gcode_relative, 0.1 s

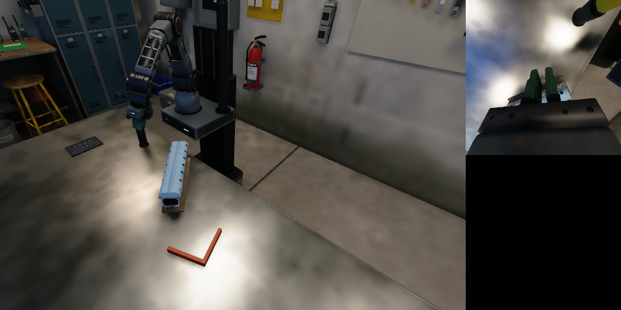R 454 181 963, 13 -23 -96, -89 -45 -1, 11. Base. Camera 835 1017 1476, -60 -51 -62, -66 75 2

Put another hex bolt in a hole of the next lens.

G91 G1 X1.8 Y-20.5 Z-4.0 A0.7 B0.3 C-2.0 S10.8
